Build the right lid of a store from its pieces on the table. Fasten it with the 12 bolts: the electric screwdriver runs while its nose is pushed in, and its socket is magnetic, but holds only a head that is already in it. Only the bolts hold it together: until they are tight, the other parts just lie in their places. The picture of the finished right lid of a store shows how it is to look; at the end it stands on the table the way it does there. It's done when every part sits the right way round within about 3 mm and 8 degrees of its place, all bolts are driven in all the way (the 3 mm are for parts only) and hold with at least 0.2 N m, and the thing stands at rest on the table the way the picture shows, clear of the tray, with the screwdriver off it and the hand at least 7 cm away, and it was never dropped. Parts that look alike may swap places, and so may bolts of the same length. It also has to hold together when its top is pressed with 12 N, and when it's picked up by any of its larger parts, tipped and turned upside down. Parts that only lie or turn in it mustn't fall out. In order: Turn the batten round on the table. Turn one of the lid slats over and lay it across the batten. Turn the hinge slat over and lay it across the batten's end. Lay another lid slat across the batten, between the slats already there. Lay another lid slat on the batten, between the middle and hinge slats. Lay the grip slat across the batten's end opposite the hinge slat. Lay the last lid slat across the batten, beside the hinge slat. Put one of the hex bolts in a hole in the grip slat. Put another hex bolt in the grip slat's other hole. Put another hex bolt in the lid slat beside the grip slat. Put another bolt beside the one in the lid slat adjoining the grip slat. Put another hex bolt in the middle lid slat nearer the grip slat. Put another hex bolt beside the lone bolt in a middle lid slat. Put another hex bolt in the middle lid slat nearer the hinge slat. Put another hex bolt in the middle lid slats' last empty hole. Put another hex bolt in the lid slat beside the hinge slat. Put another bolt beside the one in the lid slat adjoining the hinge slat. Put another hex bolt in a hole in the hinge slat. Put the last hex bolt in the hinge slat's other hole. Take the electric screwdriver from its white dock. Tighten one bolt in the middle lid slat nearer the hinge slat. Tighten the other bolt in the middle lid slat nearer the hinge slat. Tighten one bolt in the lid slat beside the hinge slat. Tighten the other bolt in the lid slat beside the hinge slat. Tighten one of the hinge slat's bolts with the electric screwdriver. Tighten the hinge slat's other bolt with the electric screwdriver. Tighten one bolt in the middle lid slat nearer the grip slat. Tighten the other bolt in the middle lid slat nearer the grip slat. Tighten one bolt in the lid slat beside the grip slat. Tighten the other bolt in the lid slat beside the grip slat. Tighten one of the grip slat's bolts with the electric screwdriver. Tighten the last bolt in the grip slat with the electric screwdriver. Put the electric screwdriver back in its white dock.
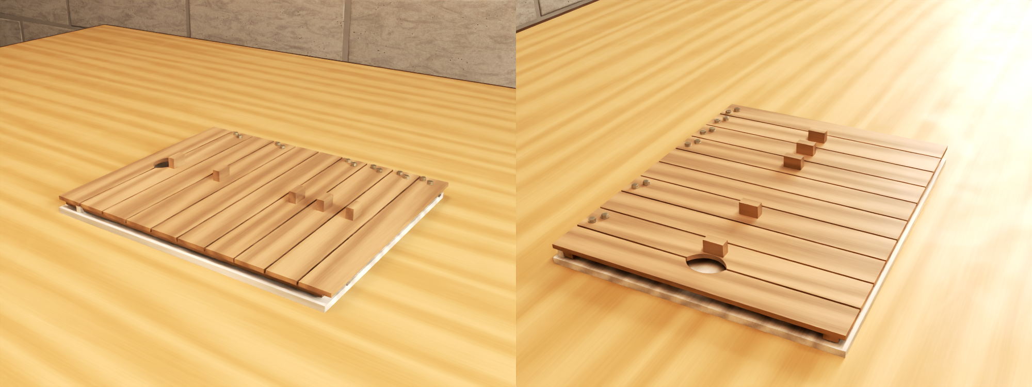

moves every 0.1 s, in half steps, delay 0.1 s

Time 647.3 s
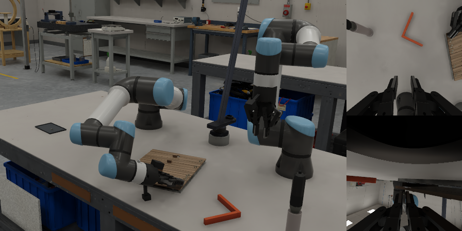C517 R513663586583537540454508588006 L578608569500600498425501566028

R502502501
hold
R502502499
R502502499
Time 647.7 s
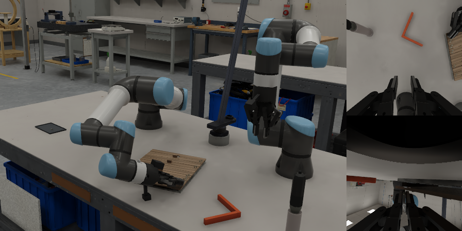C517 R513663586583538540454508588006 L578608569500600498425501566028

hold
hold
R499502502
hold
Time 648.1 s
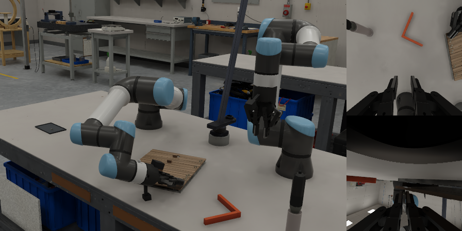C517 R513663586583538540454508588006 L578608569500600498425501566028

R501502502
R502502501
R502502499
hold
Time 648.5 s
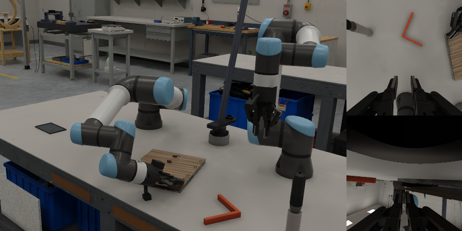C517 R513663586583538540454508588006 L578608569500600498425501566028

hold
hold
R498502501
R493502502
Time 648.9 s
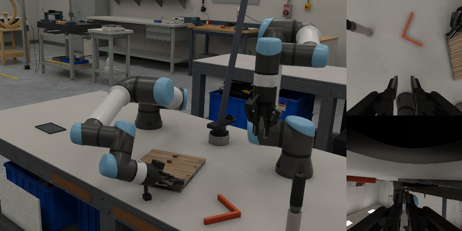C517 R513663586583537540454508588006 L578608569500600498425501566028

hold
R496500501
hold
R500502500
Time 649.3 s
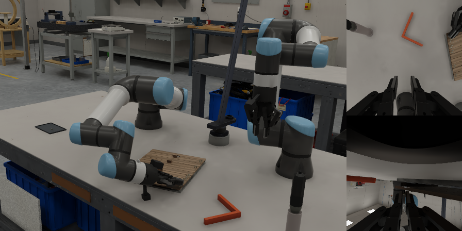C517 R512663587584537540454509588006 L578608569500600498425501566028

hold
hold
hold
R500502500
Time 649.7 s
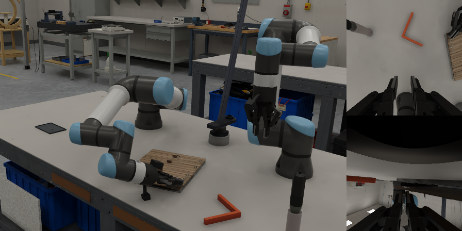C517 R512663587583538540454508588006 L578608569500600498425501566028

hold
hold
hold
hold
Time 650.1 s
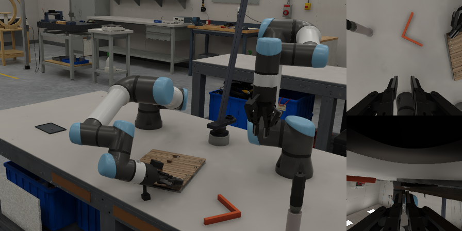C517 R512663587584537540454509588006 L578608569500600498425501566028

R500500500
R500498500
R502496501
R502494501
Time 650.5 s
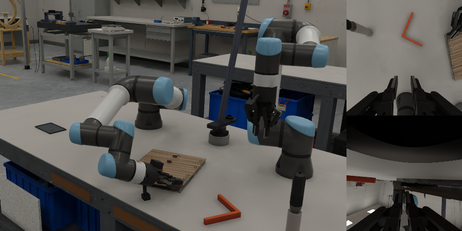C517 R512663587583538540454508588006 L578608569500600498425501566028

R502494501
R502494501
hold
hold
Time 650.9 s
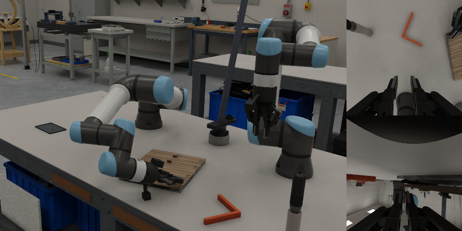C517 R513662587583538540454508588006 L578608569500600498425501566028

hold
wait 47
R501504498
R499506496
hold
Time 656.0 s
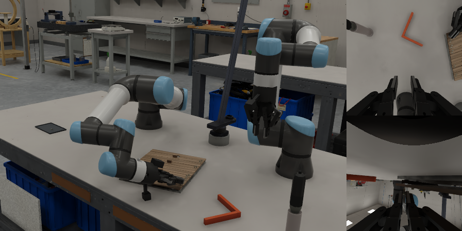C517 R513662587583538540454508588006 L578608569500600498425501566028

R501500498
R501500498
R501502498
hold
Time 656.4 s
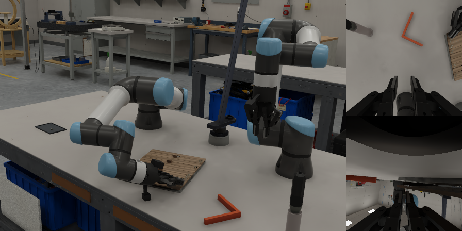C517 R513663586583538540454508588006 L578608569500600498425501566028

hold
hold
R499502502
hold
R501500498
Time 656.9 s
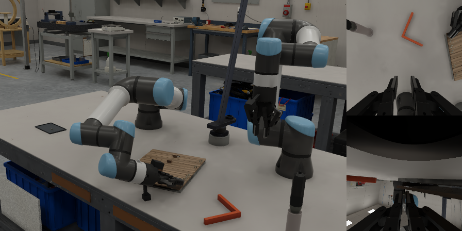C517 R513663586583538540454508588006 L578608569500600498425501566028

hold
R502502501
hold
hold
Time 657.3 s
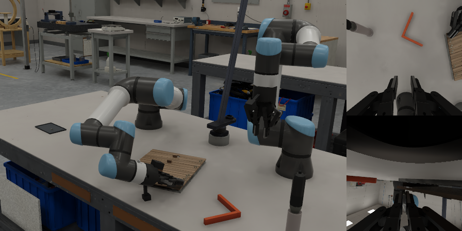C517 R513663586583538540454508588006 L578608569500600498425501566028

R499500502
hold
R500502500
R500502500
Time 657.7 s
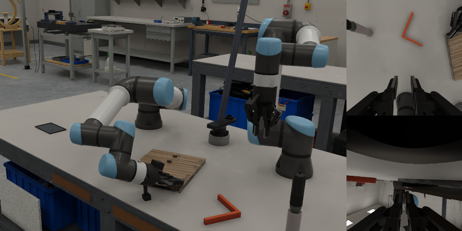C517 R513663586583538540454508588006 L578608569500600498425501566028

R498502501
R495502503
hold
hold
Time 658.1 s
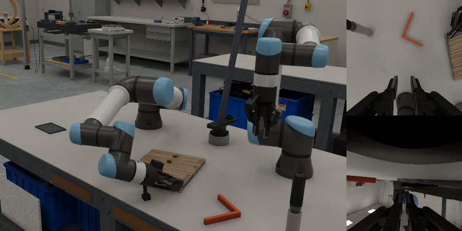C517 R512663587584537540454509588006 L578608569500600498425501566028

R500500500
hold
hold
hold
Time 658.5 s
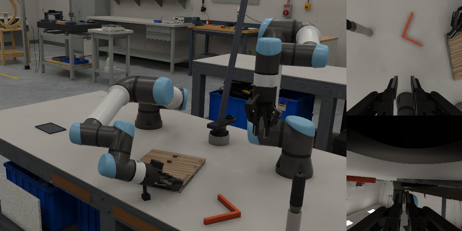C517 R512663587584537540454508588006 L578608569500600498425501566028

hold
hold
hold
hold
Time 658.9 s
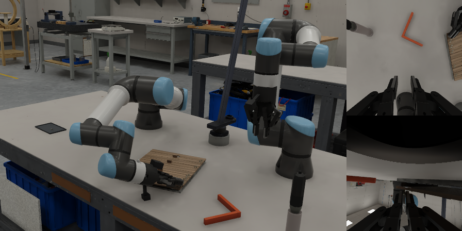C517 R512663587583538540454508588006 L578608569500600498425501566028

hold
R501502498
R501502496
R503502497
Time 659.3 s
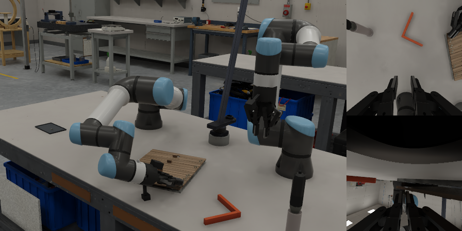C517 R512663586583538540454508588006 L578608569500600498425501566028

hold
hold
R499500502
hold
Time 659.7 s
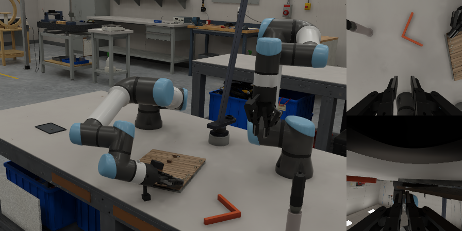C517 R513663586583538540454508588006 L578608569500600498425501566028

R502502501
R503502497
hold
hold
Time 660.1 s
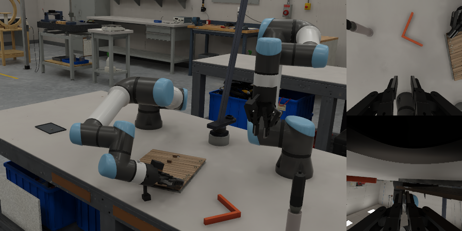C517 R513663586583538540454508588006 L578608569500600498425501566028

R502500501
R501500502
R499502504
hold
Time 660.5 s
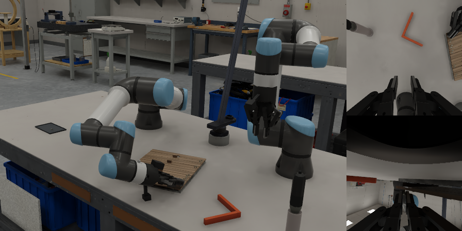C517 R513663586584537540454509588006 L578608569500600498425501566028

R500500500
R502500499
R503502497
hold
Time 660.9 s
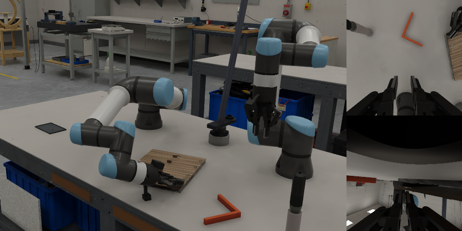C517 R513663586583538540454508588006 L578608569500600498425501566028

R500500500
R499500504
R499502504
hold
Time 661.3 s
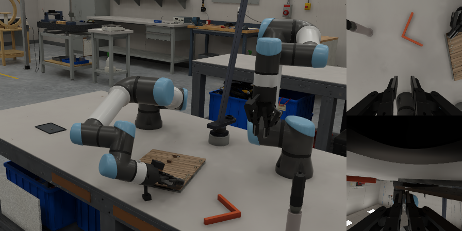C517 R513663586583538540454508588006 L578608569500600498425501566028

hold
R501502498
R503502497
hold
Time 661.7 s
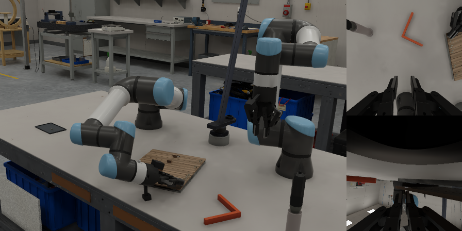C517 R513663586584537540454508588006 L578608569500600498425501566028

R502500501
R497500503
R493502504
hold
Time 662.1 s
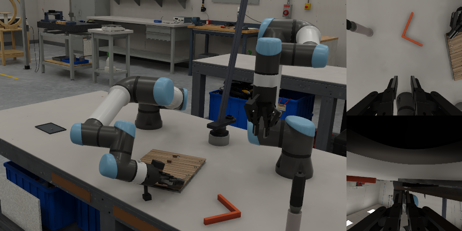C517 R513663586583537540454508588006 L578608569500600498425501566028

hold
R500500500
hold
R500502500
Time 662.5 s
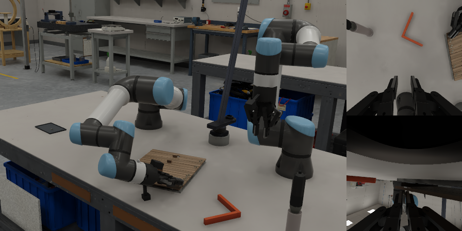C517 R513663587584537540454509588006 L578608569500600498425501566028

hold
hold
hold
hold
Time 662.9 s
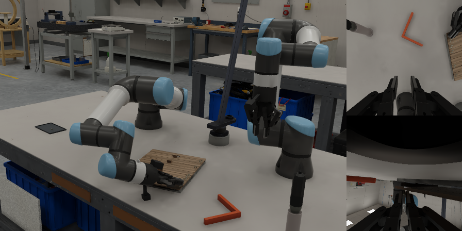C517 R513663587584537540454508588006 L578608569500600498425501566028

hold
hold
hold
R500500500
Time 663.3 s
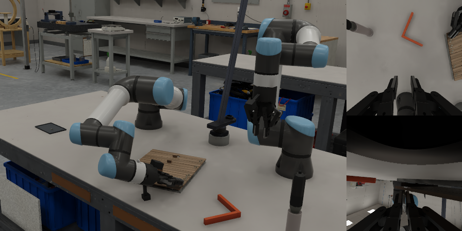C517 R513663587584537540454509588006 L578608569500600498425501566028

hold
R500496500
R502492501
R502492501
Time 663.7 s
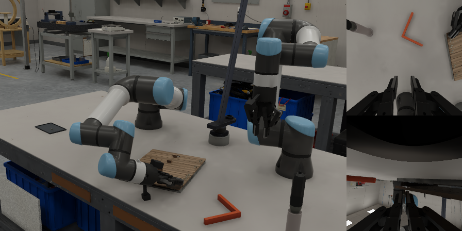C517 R513662587583538540454509588006 L578608569500600498425501566028

R500496500
R500498500
hold
hold
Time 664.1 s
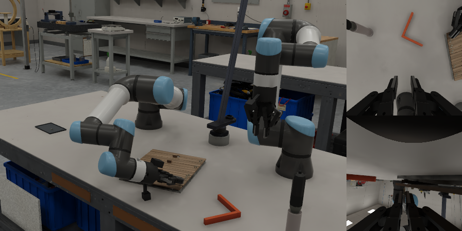C517 R513662587583538540454508588006 L578608569500600498425501566028

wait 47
R500502500
R501504498
R501506498
hold
R501500498
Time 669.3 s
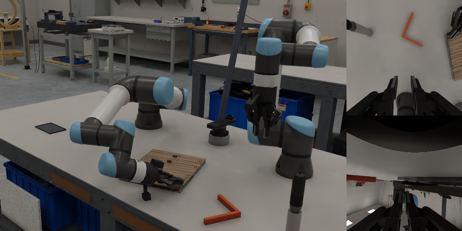C517 R513663586583538540454508588006 L578608569500600498425501566028

R501500498
R500502500
R500502500
hold
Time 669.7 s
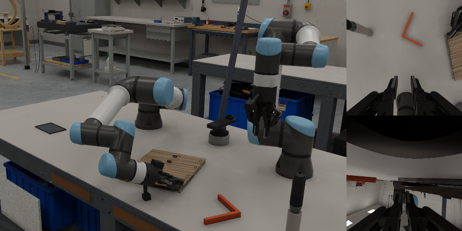C517 R513663586583538540454508588006 L578608569500600498425501566028

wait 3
R500502500
R502502499
hold
R499500502
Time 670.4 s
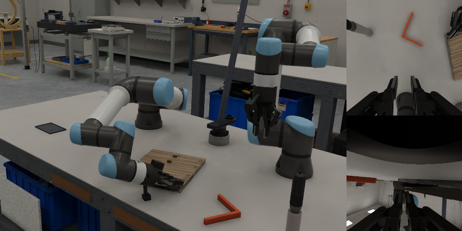C517 R513663586583538540454508588006 L578608569500600498425501566028

hold
R499502502
hold
hold
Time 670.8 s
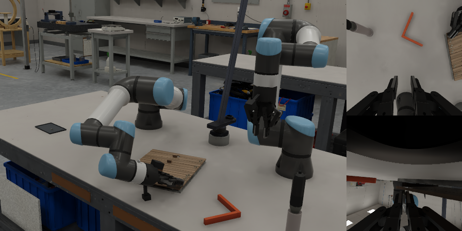C517 R513663586584538540454509588006 L578608569500600498425501566028

hold
R495502503
hold
hold
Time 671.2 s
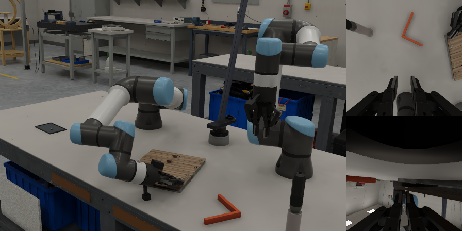C517 R513663587584538540454509588006 L578608569500600498425501566028

hold
hold
hold
hold
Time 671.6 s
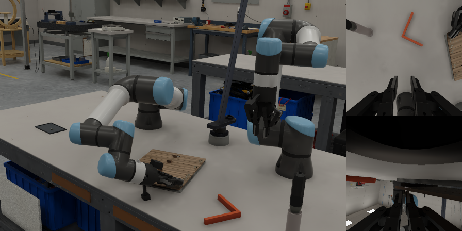C517 R512663587584538540454509588006 L578608569500600498425501566028

hold
hold
hold
hold
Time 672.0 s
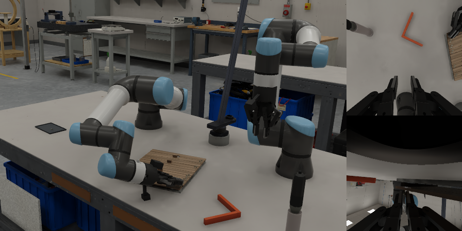C517 R512663587584538540454509588006 L578608569500600498425501566028

hold
hold
R502502499
R503502495
